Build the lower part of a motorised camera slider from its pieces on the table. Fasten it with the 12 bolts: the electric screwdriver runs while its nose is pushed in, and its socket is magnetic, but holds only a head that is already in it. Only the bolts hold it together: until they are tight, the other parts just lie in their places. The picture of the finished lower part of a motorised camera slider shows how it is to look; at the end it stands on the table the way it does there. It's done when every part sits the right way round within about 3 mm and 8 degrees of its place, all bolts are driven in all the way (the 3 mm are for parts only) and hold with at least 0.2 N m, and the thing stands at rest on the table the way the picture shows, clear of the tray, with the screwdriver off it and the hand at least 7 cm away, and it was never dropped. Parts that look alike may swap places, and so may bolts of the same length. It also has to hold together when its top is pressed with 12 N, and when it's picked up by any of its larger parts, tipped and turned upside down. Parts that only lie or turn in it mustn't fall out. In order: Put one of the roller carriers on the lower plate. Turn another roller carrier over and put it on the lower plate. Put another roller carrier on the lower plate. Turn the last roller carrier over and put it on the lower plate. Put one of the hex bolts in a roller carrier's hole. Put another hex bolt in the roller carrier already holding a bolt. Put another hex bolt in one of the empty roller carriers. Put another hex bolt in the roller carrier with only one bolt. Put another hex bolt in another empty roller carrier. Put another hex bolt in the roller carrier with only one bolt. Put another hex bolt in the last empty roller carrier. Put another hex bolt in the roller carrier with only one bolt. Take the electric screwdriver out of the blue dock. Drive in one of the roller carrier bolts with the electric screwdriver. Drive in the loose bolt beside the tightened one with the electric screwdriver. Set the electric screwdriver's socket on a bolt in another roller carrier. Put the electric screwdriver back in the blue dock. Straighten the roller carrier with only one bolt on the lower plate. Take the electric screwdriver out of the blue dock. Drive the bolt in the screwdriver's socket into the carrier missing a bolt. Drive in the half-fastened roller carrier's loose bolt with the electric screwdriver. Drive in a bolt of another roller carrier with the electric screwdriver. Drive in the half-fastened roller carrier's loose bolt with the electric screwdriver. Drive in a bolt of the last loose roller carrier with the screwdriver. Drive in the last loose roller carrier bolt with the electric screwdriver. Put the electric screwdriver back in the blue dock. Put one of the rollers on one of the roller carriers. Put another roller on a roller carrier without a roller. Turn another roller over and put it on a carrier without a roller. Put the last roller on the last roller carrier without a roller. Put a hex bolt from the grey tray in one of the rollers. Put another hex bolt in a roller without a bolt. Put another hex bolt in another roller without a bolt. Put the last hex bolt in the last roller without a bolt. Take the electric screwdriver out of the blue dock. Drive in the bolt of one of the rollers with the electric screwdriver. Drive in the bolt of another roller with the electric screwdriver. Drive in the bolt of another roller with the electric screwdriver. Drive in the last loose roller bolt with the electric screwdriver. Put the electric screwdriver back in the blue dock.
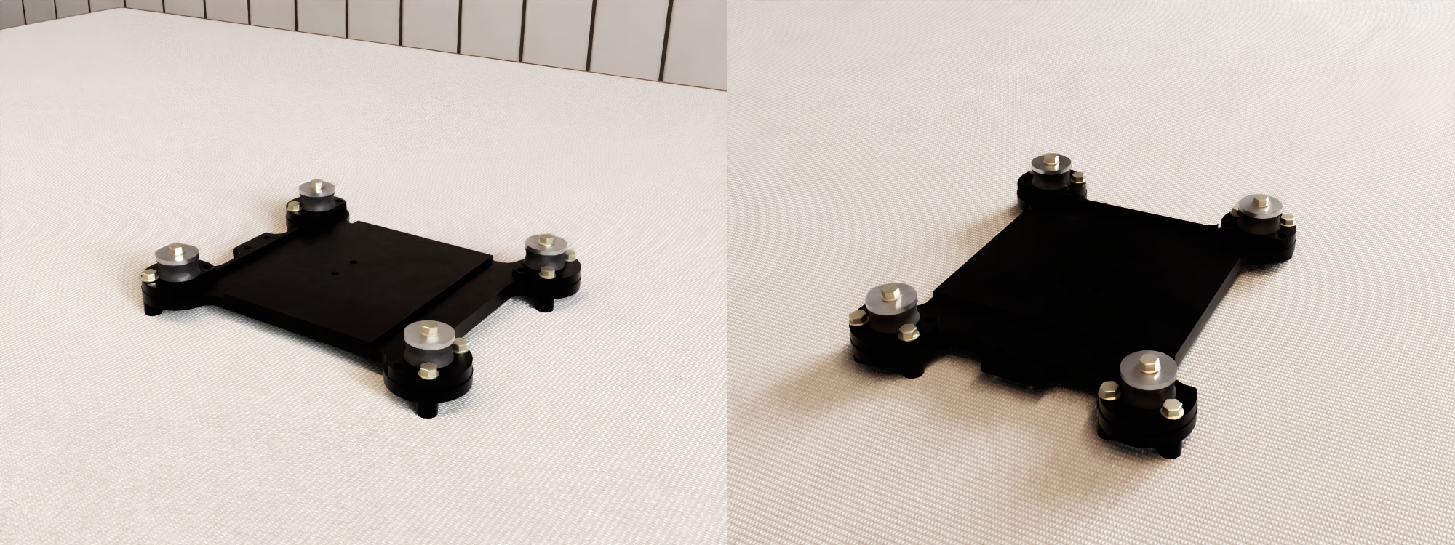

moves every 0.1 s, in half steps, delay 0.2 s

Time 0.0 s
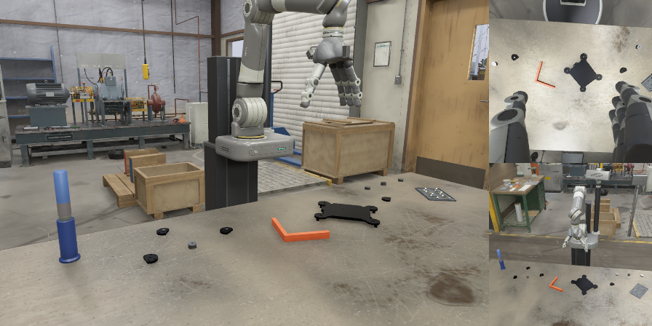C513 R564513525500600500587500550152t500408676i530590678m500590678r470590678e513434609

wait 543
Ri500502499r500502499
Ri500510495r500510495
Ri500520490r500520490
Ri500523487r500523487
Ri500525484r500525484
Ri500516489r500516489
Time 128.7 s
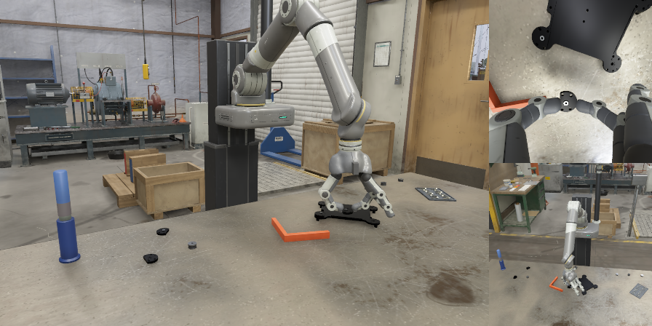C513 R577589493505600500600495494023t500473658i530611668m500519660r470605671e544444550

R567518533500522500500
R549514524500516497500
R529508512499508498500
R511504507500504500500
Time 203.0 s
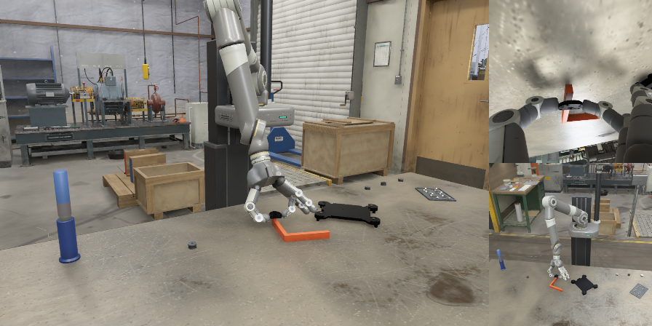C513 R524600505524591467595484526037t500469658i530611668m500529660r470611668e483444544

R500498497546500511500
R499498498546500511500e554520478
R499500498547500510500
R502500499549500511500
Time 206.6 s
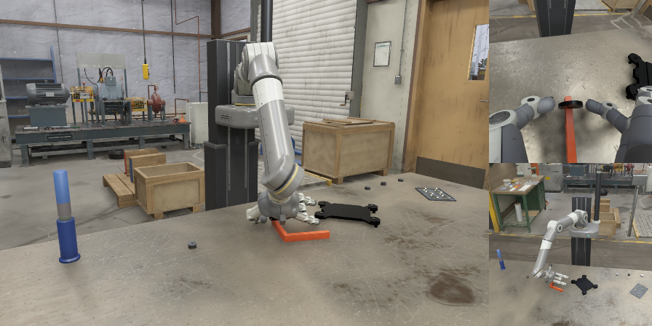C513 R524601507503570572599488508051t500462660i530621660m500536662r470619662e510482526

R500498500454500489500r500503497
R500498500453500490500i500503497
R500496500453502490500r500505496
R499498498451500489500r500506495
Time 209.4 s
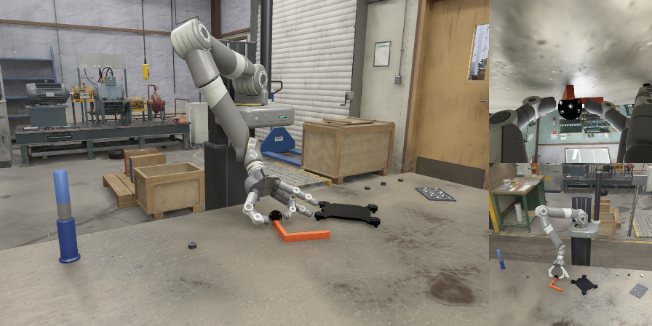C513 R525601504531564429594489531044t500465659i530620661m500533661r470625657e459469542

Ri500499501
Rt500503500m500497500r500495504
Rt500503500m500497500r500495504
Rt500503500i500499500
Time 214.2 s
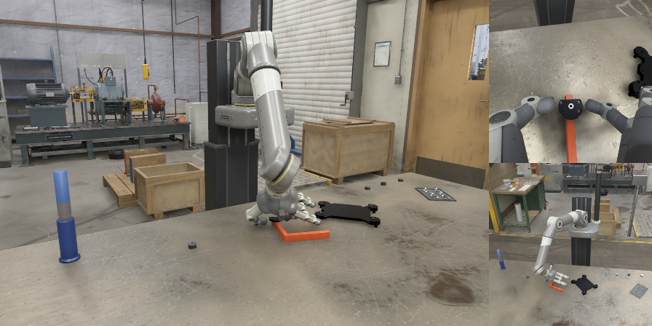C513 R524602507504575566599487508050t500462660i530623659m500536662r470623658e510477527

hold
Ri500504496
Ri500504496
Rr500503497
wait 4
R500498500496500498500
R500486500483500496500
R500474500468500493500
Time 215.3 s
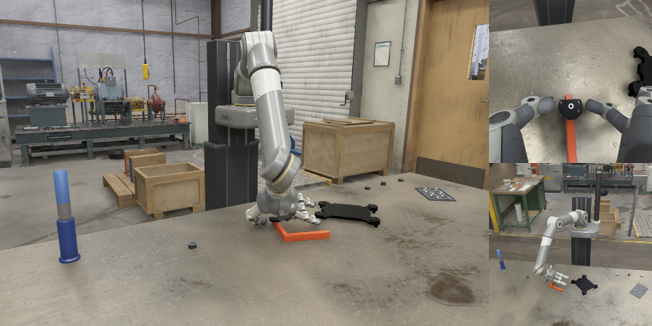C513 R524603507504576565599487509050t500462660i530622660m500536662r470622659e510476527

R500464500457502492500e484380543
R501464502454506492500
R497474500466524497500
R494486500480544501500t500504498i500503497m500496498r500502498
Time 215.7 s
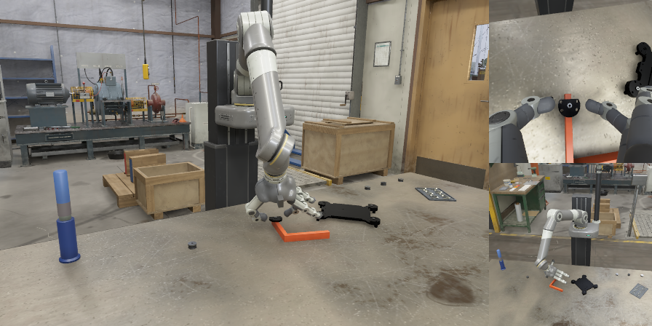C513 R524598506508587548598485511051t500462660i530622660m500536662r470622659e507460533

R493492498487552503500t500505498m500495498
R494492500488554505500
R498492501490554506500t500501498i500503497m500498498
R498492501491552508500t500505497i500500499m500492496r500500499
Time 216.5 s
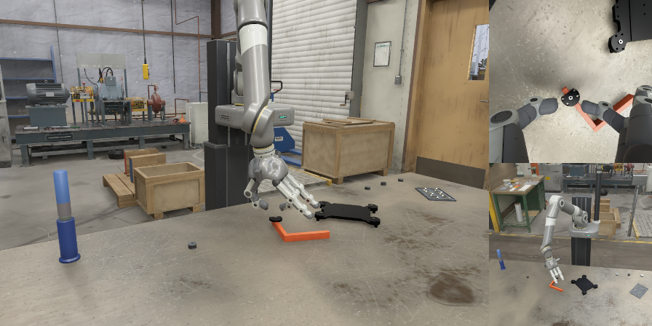C513 R523593505519598509582490443029t500470656i530617663m500523656r470616664e506437546

R499492498495552512500r500505496
R502492499496552514500r500503497
R500492497498552513500
R499494498498550513500r500501499
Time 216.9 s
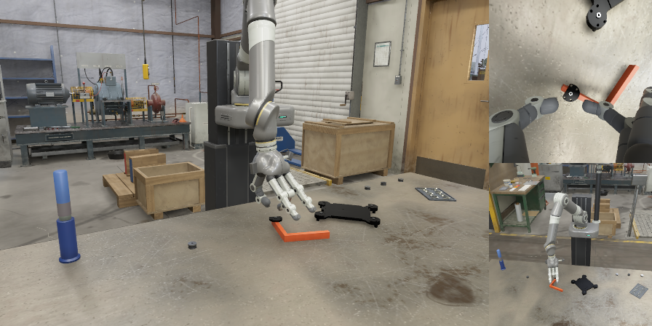C513 R522591505513599499557492418039t500468658i530625657m500530660r470623659e513434549

R499496498499538511500
R502498499501524507500
hold
R499500498
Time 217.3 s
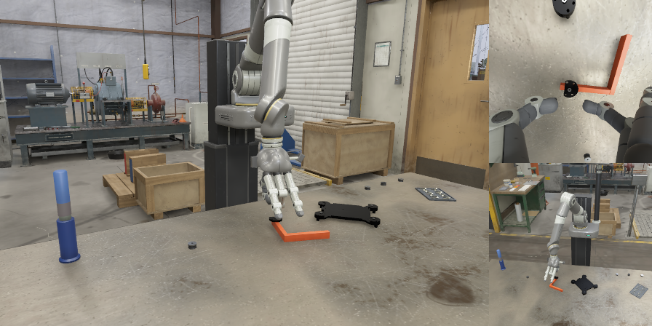C513 R522590504503600495524494403040t500467658i530625657m500530660r470625657e527433553

hold
R500500500498500501500
hold
hold
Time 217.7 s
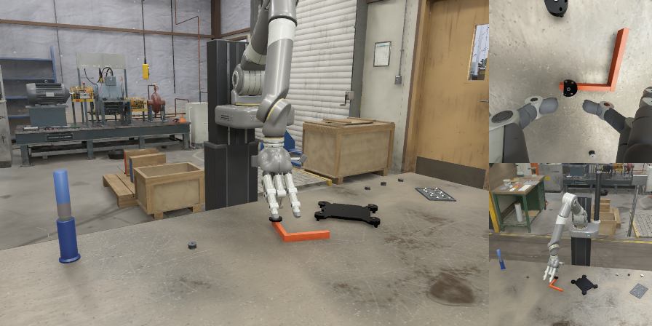C513 R522590504501600495519495402040t500467658i530625657m500530660r470625657e529433553

hold
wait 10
R503506500
R507518502
R508528501
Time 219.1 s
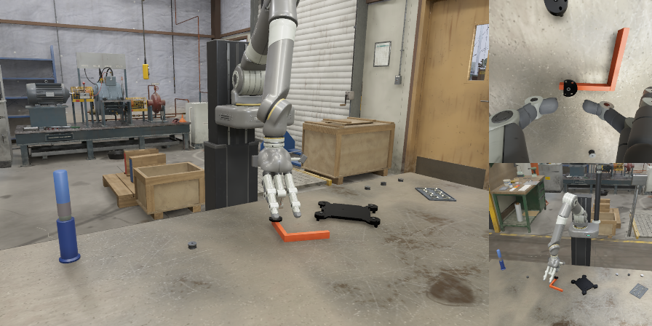C513 R522590504501600495519495402040t500467658i530625657m500530660r470625657e529434553

R509532498
R507528499
R504522499
R500518500500500500500
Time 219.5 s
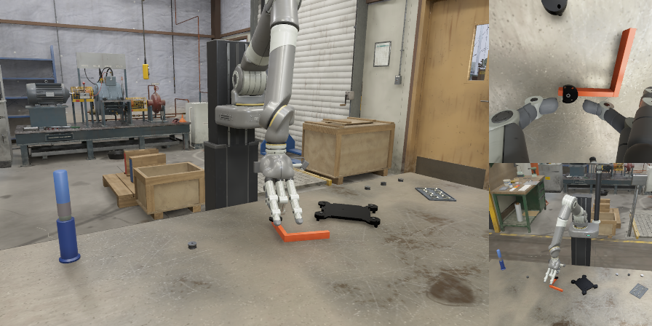C513 R523596504501600495519495402040t500467658i530625657m500530660r470625657e530438549

R500514500
R500510500
hold
hold
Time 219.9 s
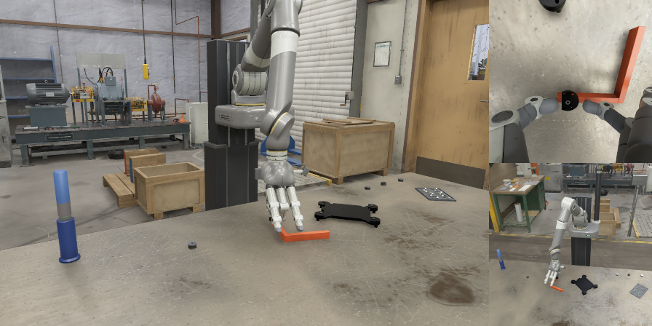C513 R524600504501600495519495402040t500467658i530625657m500530660r470625657e530440548

Rt500501500
Rt500510500m500491501
Rt500502500m500499500
Rt500502499i500496503m500497499r500495504
Rt500502499i500493506m500497498r500493506
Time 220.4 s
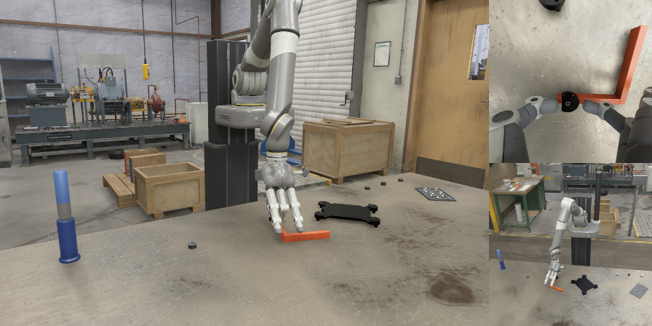C513 R524600504501600495519495402037t500469658i530625657m500529660r470625657e530441547

Ri500493506r500493506
Ri500492506r500492506
Ri500493506r500492506
Rt500502500i500494504m500499500r500493505
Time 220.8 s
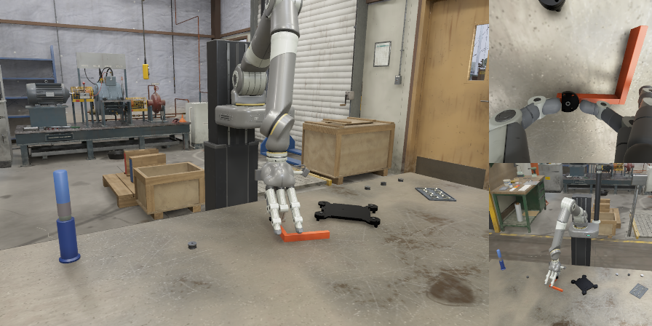C513 R524600504501600495519495402028t500473657i530619662m500524659r470618662e530441547

Ri500495504m500499500r500493505
Ri500497502m500498500r500495503
Rt500502499i500498501m500498500
Ri500501499m500498500r500498501
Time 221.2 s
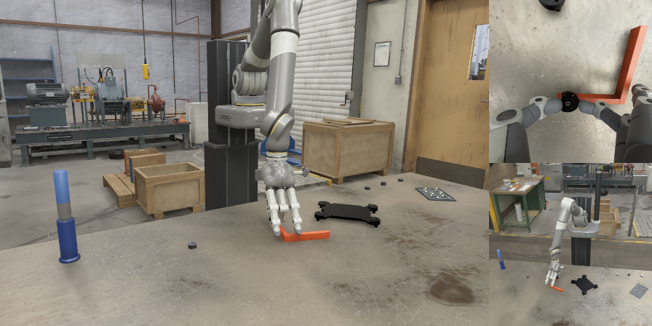C513 R524600504501600495519495402025t500475657i530612668m500523658r470610669e530441547

Ri500499500r500498501
Rt500502500i500497501m500498500
Rm500497499
Ri500496502
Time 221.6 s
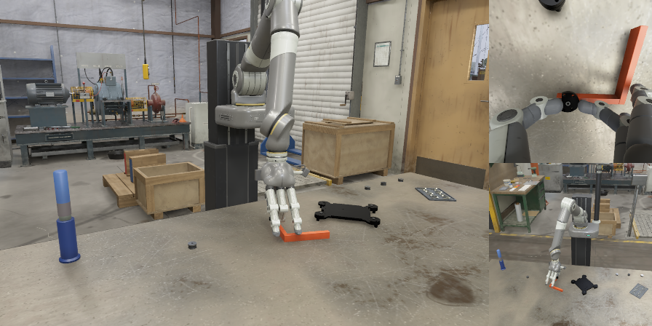C513 R524600504501600495519495402024t500475657i530611668m500522659r470607670e530441547

hold
hold
Rt500502499i500499501
hold
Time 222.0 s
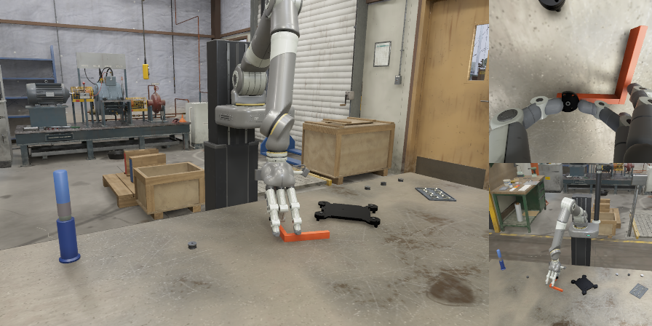C513 R524600504501600495519495402023t500476658i530606670m500522659r470606671e530441547

R500498500
R500486500e511492509
R503472503500502500500
R514462514500516500500
R525458526500532500500
R534466537501542502500
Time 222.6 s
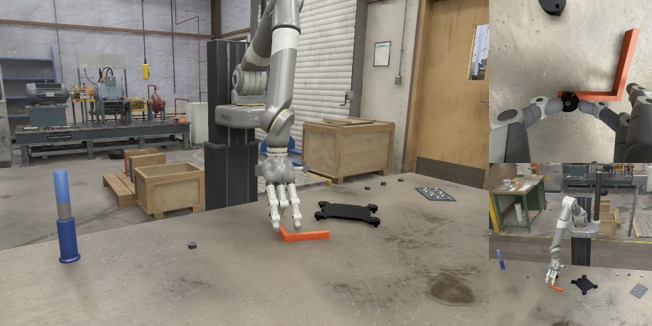C513 R524596504501600495517495402023t500476658i530605671m500522659r470606671e531438549

R540476542501550502500
R542482543500552500500
R542486546500552500500
R542490546500552500500
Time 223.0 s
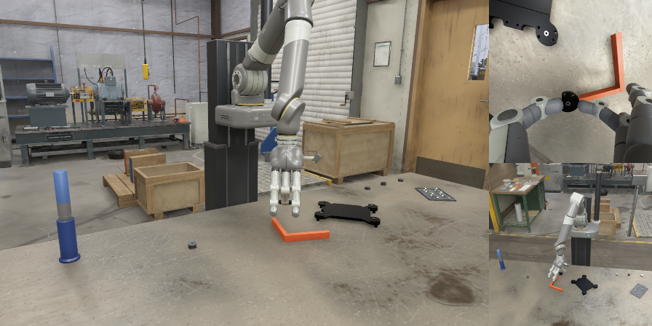C513 R533588514499600495477494403023t500476658i530605671m500522659r470606671e544432562

R543494545500552500500
R542496543501552502500
R542498543503550500500m500496499
R543500545500550500500
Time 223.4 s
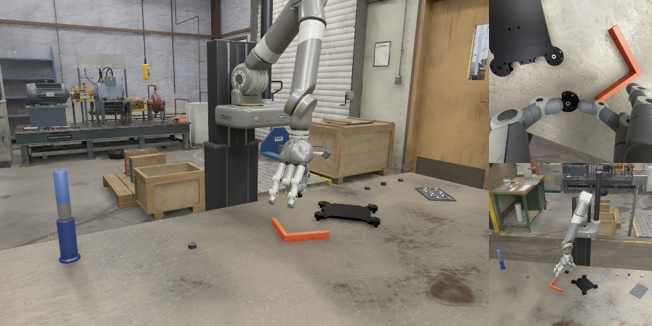C513 R542587523497600495444494417023t500476658i530605671m500522659r470606671e553431571

R542502546500552500500
R542502546500552500500
R542502546500552500500
R540504545500552500500
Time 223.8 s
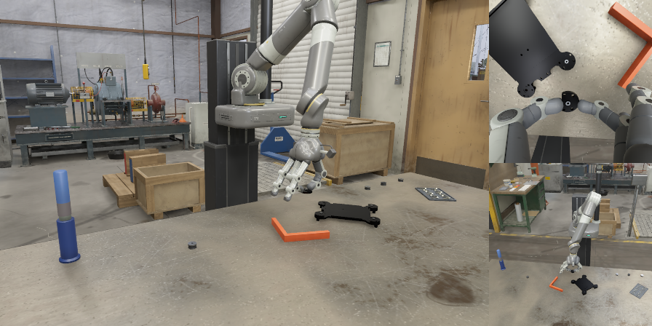C513 R551587533496600497416495446023t500476658i530605671m500522660r470606671e565432582

R540508545501552502500e546524561
R540512545501552502500t500502500m500496498
R542514543500552500500
R539518543500550500500
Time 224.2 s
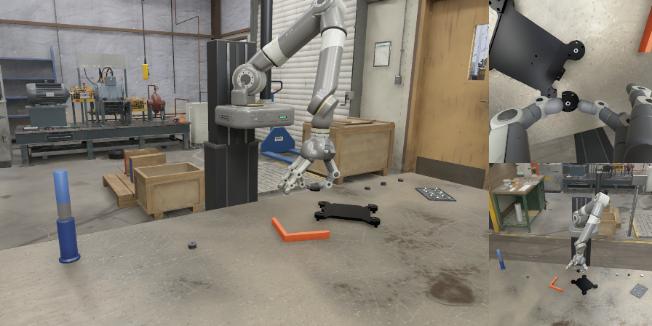C513 R560588543494600499401494485023t500476658i530605671m500522660r470606671e575436595

R536520540500546500500t500503499
R529516531500536500500
R518508519500522500500
R508504509500510497500
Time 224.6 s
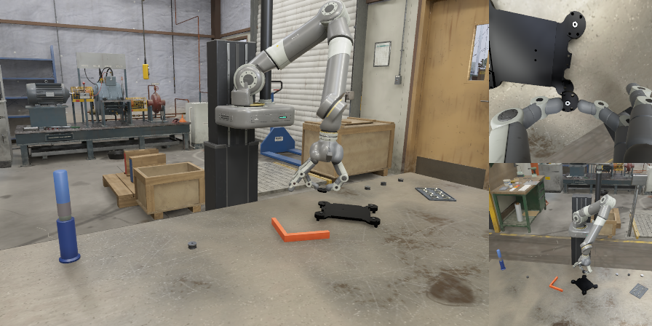C513 R569592552494600501403494522023t500476658i530605671m500522659r470606671e583442607

hold
R500500500
hold
hold
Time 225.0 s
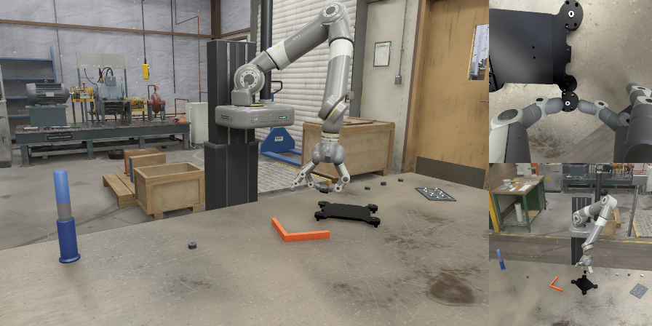C513 R570593554495600501404495529023t500476658i530605671m500522659r470606671e585443609

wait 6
R499502498
R495512488499500498500
R493522480499500496500
R493526480498500494500
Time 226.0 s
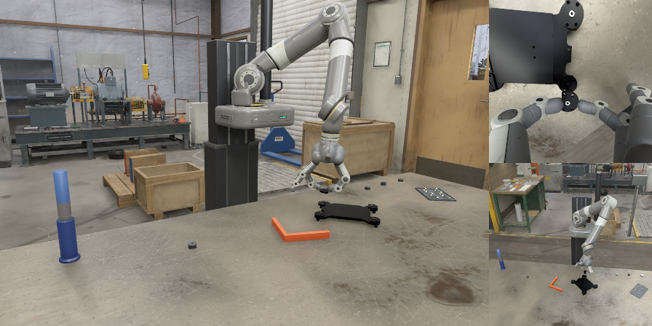C513 R570594553495600501404495529023t500476658i530605671m500522659r470606671e585444608

R494526484
R496522493
R499518498
R500510500499500498500
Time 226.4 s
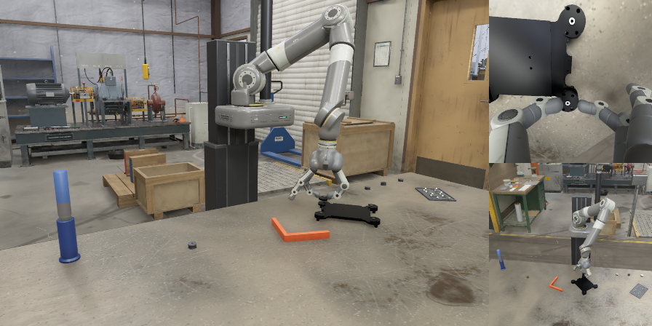C513 R569599549498600500404498529023t500476658i530605671m500522659r470606671e585447602

R500506500
R500504500
R500504500
hold
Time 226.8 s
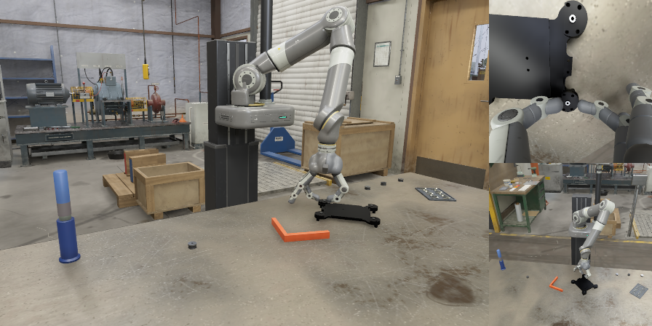C513 R569601549498600500404499529023t500476658i530605671m500522659r470606671e586448600

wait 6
Rt500501499m500498499
Rt500501500m500499500
Rt500498500m500502500
Rt500497500m500503500
Rt500495500m500505500
Rt500494500i500509495m500505500r500508495
Ri500514491r500513491
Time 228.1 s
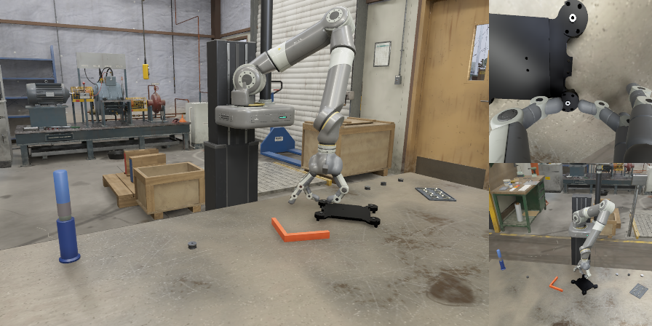C513 R569602549498600500404499529025t500475658i530605671m500523659r470606671e586449599

Ri500514490r500515490
Rt500499500m500501501r500511491
Ri500505495r500507494
Ri500504496
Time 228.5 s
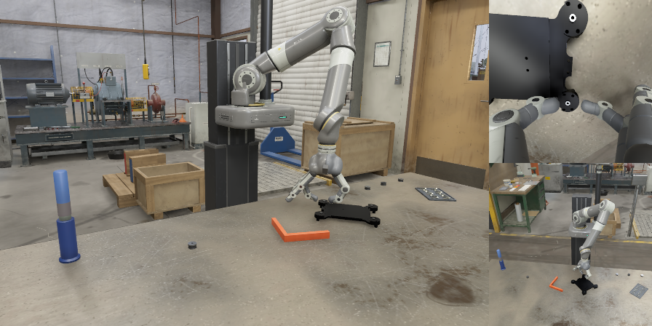C513 R569602549498600500404499529035t500469658i530619662m500528659r470619662e586449599

Ri500505496r500503498
Ri500503497
Ri500505496
hold
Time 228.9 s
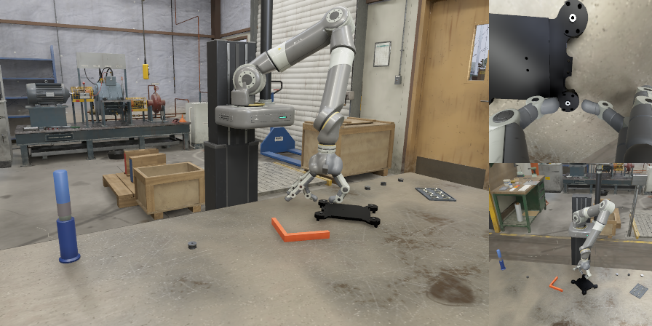C513 R569602549498600500404499529036t500469658i530620661m500529660r470624657e586449599

hold
hold
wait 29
R500492500
R500478500
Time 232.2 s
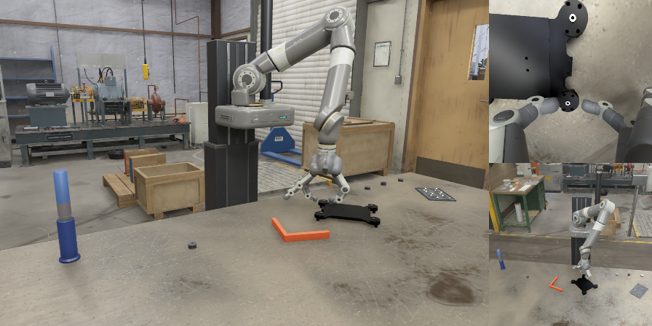C513 R569602549498600500404499529036t500469658i530625657m500529660r470625657e586449599

R502462499500492500500
R505448493500482500500
R509446489502470499500
R512450487502460499500e476464512
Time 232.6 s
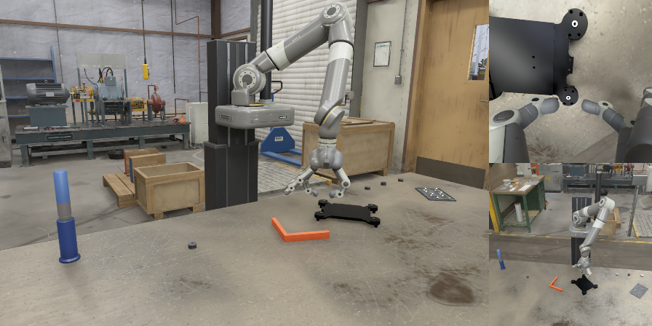C513 R569595549499600499403499524036t500469658i530625657m500529660r470625657e584445601

R513452484500454500500
R513452484500452500500
R511454483500454500500
R511456483500456500500
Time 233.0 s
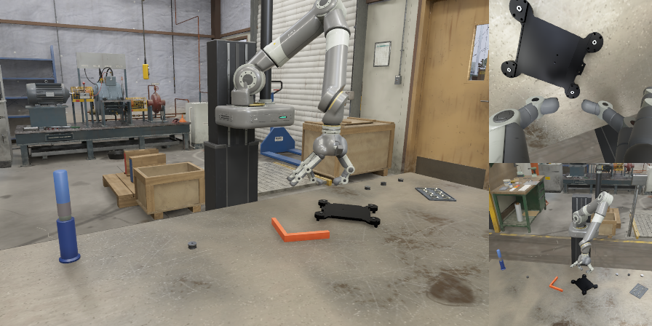C513 R572584546499600499400499493036t500469658i530625657m500529660r470625657e578436604

R510464487502464499500
R506476492502478499500
R503488495500490500500
hold
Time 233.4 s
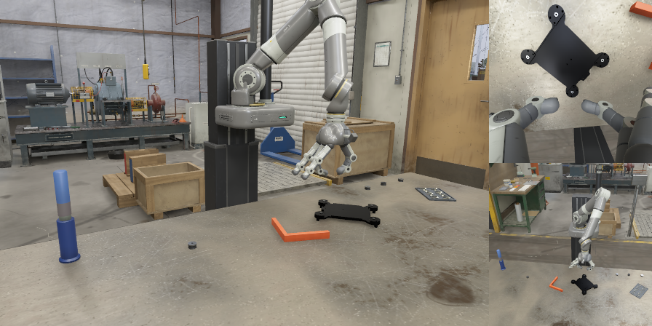C513 R574575543500600500408500462036t500469658i530625657m500529660r470625657e571428604

hold
hold
hold
Re494496492
Re479486478
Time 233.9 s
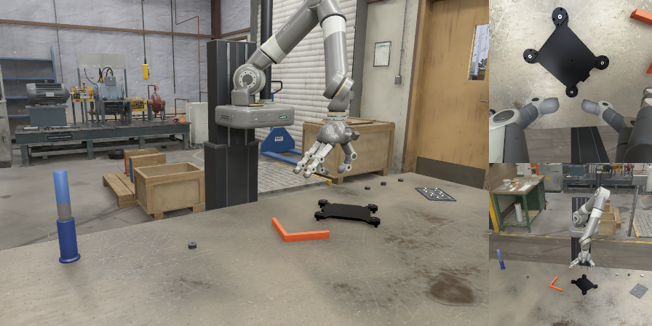C513 R575574542500600499408500461036t500469658i530625657m500529660r470625657e571428605

Re469480469
R498500501e469482469
Re470484470
R500500500e470486470
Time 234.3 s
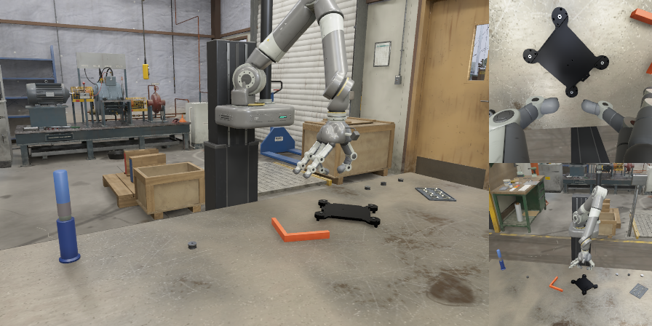C513 R574574542500600499408500461036t500469658i530625657m500529660r470625657e565424599

Re468488472
Re470490473
Re472490474
Re474492475
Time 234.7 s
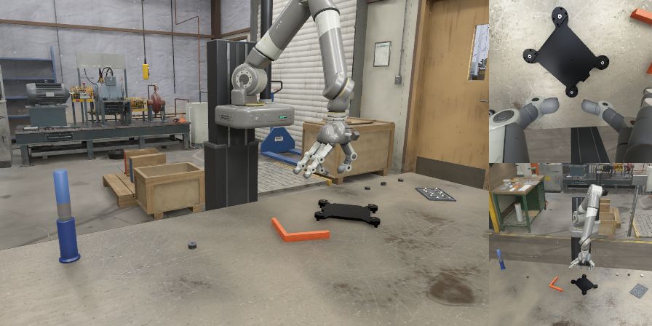C513 R575574542500600499408500461036t500469658i530625657m500529660r470625657e558422593

Re479494481
hold
hold
hold
